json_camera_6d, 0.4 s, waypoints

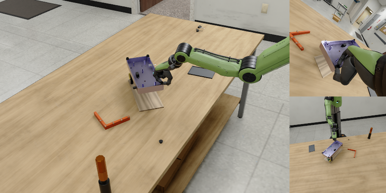R 86 -61 1454, 4 81 58, -74 -37 56, 5, tips 18 32 107, 18 59 108, 7 45 66, -10 41 59. Base. Camera 937, -4 -81 -58
{"arm": {"position": [0.086, -0.061, 1.454], "rotation": [-0.671, 0.452, -0.587, -0.740, -0.368, 0.563], "gripper": 0.005, "thumb": [0.018, 0.032, 0.107], "index": [0.018, 0.059, 0.108], "middle": [0.007, 0.045, 0.066], "ring": [-0.010, 0.041, 0.059]}, "base": [0.000, 0.000, 0.000]}

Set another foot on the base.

{"arm": {"position": [0.086, -0.060, 1.455], "rotation": [-0.671, 0.452, -0.587, -0.740, -0.368, 0.563], "gripper": 0.010, "thumb": [0.017, 0.028, 0.107], "index": [0.018, 0.063, 0.108], "middle": [0.007, 0.045, 0.066], "ring": [-0.010, 0.041, 0.060]}, "base": [0.000, 0.000, 0.000]}
